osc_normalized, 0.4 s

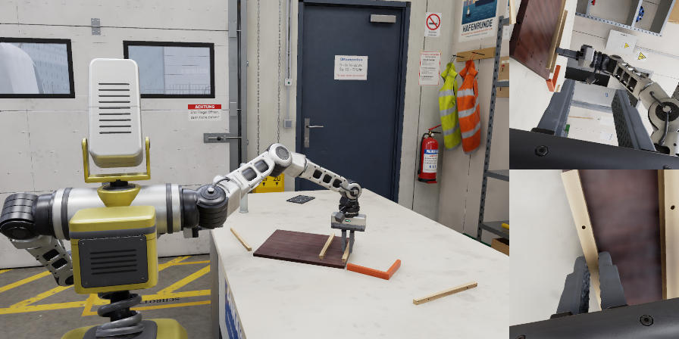R 253 -710 789, 0 0 -100, 53 85 0, 11. L 340 -281 898, 0 -100 0, 1 0 100, 40. Base. Camera -982 -120 1301, 96 -21 -17, -21 -98 0

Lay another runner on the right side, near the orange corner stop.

[0.000, -0.004, -0.003, -0.005, -0.006, -0.003, 0.37, 0.000, 0.000, 0.000, 0.000, 0.000, 0.000, 0.28, 0.000, 0.000, 0.000]
